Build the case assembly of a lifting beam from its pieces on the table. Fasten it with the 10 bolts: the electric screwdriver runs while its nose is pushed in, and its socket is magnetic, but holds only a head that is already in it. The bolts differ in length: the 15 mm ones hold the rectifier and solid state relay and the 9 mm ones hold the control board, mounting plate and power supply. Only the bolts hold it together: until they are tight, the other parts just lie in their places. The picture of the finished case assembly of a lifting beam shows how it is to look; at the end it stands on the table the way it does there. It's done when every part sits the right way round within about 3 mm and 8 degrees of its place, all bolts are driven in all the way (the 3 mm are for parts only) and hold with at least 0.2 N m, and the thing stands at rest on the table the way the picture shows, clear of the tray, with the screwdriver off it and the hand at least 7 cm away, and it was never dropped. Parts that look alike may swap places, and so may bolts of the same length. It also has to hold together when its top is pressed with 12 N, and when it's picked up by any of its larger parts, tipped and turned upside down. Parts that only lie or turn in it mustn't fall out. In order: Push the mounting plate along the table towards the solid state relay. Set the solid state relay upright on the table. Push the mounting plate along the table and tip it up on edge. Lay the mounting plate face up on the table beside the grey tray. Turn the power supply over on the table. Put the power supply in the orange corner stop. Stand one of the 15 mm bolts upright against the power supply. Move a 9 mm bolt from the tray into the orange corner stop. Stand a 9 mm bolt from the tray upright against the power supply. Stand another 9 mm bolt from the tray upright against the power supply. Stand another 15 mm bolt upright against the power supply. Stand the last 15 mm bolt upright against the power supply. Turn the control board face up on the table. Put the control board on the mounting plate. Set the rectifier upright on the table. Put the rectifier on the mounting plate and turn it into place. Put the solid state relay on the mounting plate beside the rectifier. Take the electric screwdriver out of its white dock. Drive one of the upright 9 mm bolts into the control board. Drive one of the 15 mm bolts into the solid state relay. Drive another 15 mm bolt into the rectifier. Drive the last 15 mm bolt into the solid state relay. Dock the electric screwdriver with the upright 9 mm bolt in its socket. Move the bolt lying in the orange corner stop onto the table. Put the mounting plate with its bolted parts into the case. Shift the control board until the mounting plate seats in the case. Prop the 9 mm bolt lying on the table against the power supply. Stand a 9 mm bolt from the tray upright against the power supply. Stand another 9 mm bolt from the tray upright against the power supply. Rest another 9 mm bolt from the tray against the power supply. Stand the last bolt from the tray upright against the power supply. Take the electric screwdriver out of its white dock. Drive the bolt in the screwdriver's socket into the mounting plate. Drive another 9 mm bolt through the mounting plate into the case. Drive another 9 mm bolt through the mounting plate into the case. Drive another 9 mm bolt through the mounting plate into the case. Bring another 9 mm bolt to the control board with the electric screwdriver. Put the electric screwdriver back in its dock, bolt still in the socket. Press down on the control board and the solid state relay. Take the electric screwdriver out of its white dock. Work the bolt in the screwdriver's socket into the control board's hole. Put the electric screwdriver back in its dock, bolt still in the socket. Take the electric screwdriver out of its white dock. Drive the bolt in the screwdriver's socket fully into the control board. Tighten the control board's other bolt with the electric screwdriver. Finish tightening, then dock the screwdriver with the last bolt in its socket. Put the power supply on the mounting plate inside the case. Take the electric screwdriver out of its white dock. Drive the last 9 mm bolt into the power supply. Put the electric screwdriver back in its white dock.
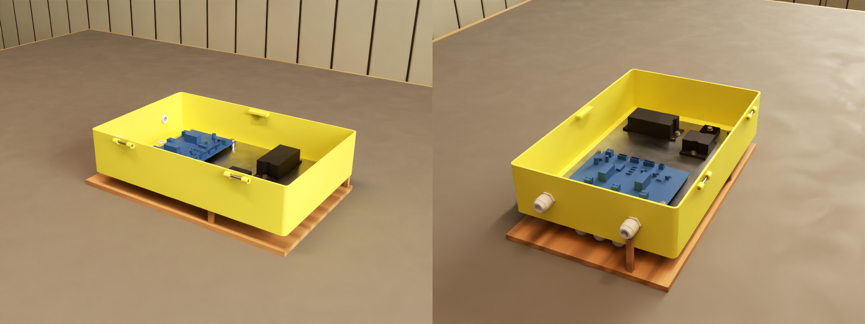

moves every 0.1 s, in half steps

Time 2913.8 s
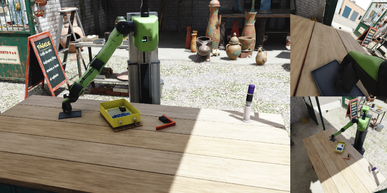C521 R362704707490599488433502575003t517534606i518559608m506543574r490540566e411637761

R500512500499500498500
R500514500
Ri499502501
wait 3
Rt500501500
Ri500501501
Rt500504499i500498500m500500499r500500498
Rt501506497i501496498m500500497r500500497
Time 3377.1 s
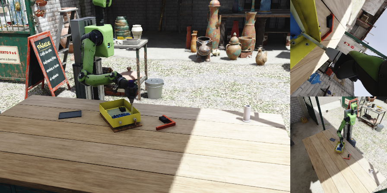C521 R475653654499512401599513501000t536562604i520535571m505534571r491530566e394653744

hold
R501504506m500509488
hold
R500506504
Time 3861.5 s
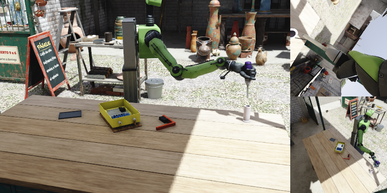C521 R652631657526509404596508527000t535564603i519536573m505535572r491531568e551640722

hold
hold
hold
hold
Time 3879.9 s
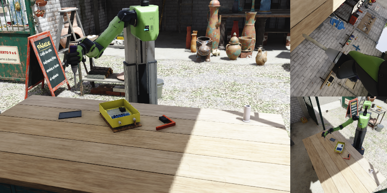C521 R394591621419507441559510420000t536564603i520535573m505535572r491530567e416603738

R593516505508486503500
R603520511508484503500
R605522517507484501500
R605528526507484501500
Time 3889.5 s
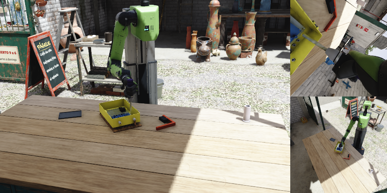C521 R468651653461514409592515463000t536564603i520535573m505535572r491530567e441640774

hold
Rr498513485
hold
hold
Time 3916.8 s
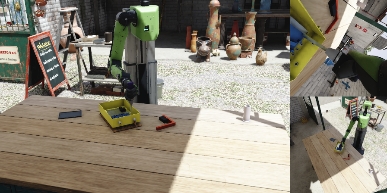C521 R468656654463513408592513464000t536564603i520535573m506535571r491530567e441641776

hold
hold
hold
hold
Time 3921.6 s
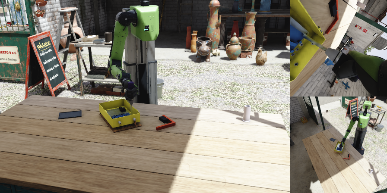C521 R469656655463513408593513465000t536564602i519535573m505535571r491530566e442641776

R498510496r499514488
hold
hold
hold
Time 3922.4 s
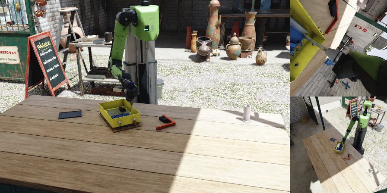C521 R469657654463513408593513464000t536564603i519535573m505534571r491530567e442641775

hold
hold
hold
hold
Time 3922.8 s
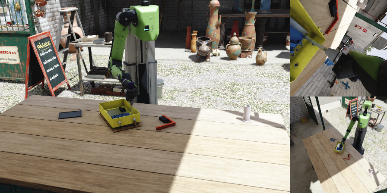C521 R469657654463513408593513464000t536564603i520535573m505534571r491530566e442641776

hold
R500506500502500499500
hold
hold
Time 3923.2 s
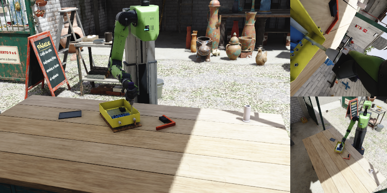C521 R469657654463513408592514464000t536564603i520535573m505535571r491530566e442641775

hold
hold
hold
Rr498514487
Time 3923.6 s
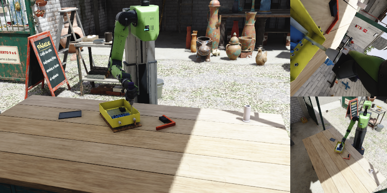C521 R469657654463513408592514464000t536564603i520535573m505535571r491530567e442641775

hold
hold
R494504496i502509480
R496502497
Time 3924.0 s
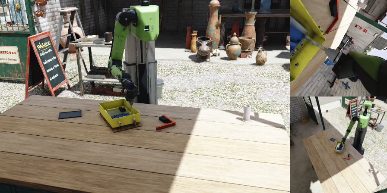C521 R469657654463513408592514464000t536564603i520535573m505535571r491530567e442641775

R500500500
R499498498
R495498494
hold
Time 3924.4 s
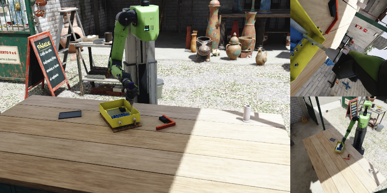C521 R469656654462514408592513464000t536564603i520535573m505535571r491530567e442641775

hold
hold
hold
Rr499513486
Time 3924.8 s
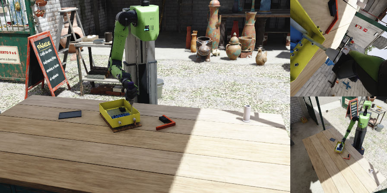C521 R469656654462514409592513464000t536564603i520535573m505535571r491530567e442641775

R499498498t498510494
hold
hold
hold
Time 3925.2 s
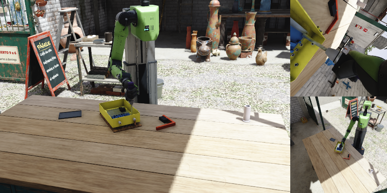C521 R469656654462514409592513464000t537564603i520535573m506535571r491530567e442641775

hold
hold
hold
hold
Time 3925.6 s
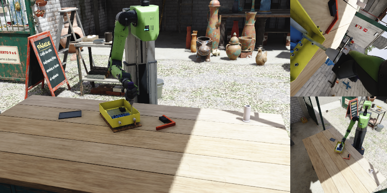C521 R469656654462514409592513464000t537564603i520535573m506535571r491530567e442641775

hold
hold
hold
hold
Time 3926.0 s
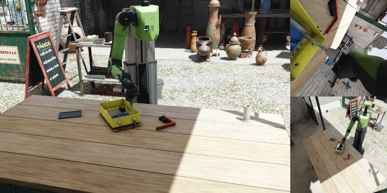C521 R469656654462514409592513464000t537564603i520535573m506535571r491530567e442641775

hold
hold
hold
hold
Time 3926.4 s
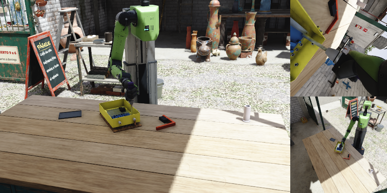C521 R469656654462514408592513464000t537564603i520535573m506535572r491530567e442641775

hold
hold
hold
Rt497510494
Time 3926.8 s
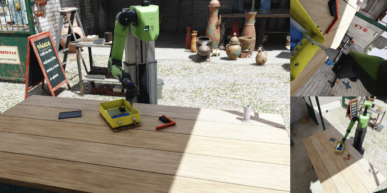C521 R469656654462514408592513464000t537564603i520535573m506535572r491530567e442641775

hold
hold
hold
hold
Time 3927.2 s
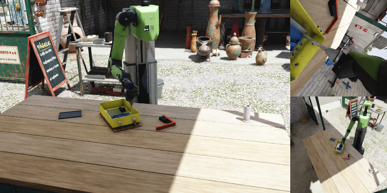C521 R469656654462514408592513464000t536564603i520535573m506535572r491530567e442641775

hold
hold
hold
Ri501510480
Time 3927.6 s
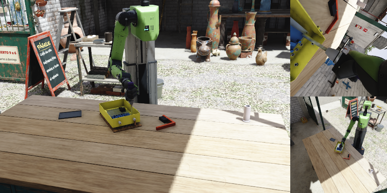C521 R469656654462514408592513464000t536564603i520535573m506535572r491530567e442641775

hold
hold
hold
hold
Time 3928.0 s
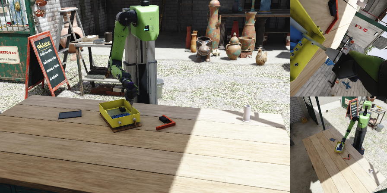C521 R469656654462514408592513464000t536564603i519535573m506535572r491530567e442641775

Rm500509480
Ri502509480
hold
hold
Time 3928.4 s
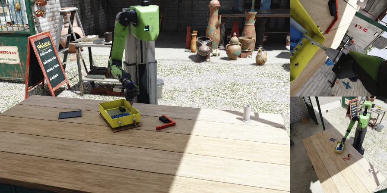C521 R469656654462514408592513464000t536564603i519535573m505534572r491530567e442641775

hold
hold
hold
hold
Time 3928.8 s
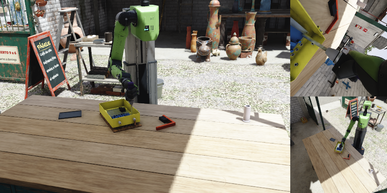C521 R469656654462514408592513464000t536564603i519535573m505534572r491530567e442641775

hold
hold
hold
hold
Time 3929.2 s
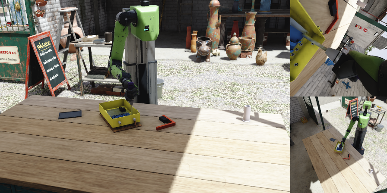C521 R469656654462514408592513464000t536564603i519535573m505534572r491530567e442641775

hold
Ri503509480
hold
hold
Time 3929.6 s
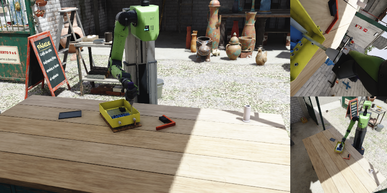C521 R469656654462514408592513464000t536564603i520535573m505534572r491530567e442641775

hold
hold
hold
Rr499514486
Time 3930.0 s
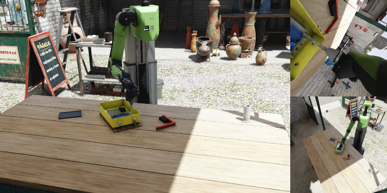C521 R469656654462514408592513464000t536564603i520535573m505534572r491530567e442641775

Ri502510480
hold
hold
hold
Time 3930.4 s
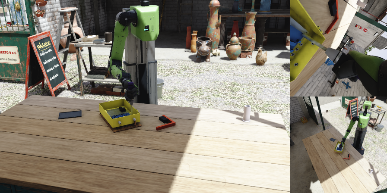C521 R469656654462514408592513464000t536564603i520535573m505534572r491530567e442641775

hold
hold
hold
hold
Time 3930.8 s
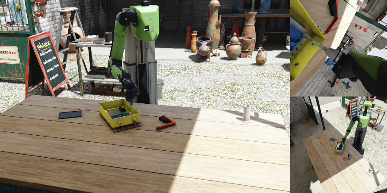C521 R469656654462514408592513464000t536564603i520535573m505534572r491530567e442641775

hold
hold
hold
hold
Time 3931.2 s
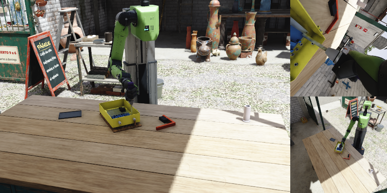C521 R469656654462514408592513464000t536564603i520535573m505534572r491530567e442641775

hold
hold
hold
Rr499513486
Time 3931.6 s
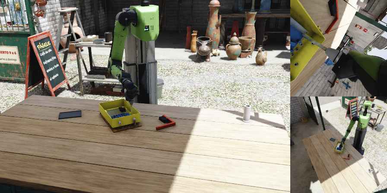C521 R469656654462514408592513464000t536564603i520535573m505534572r491530567e442641775

hold
Rm501509481
hold
hold
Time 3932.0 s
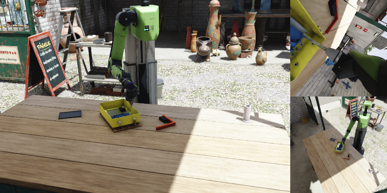C521 R469656654462514408592513464000t536563603i520534572m506535572r491530567e442641775

hold
hold
hold
hold
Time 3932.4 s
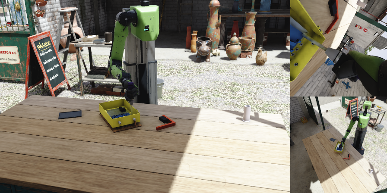C521 R469656654462514408592513464000t536563603i520534572m506535572r491530567e442641775

hold
hold
hold
Rm500509480
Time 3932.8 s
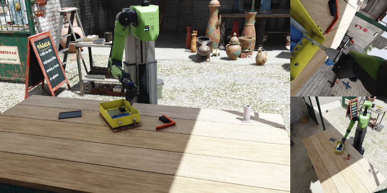C521 R469656654462514408592513464000t536563603i520534572m506535572r491530567e442641775

hold
Ri501510481
hold
Rr498513486
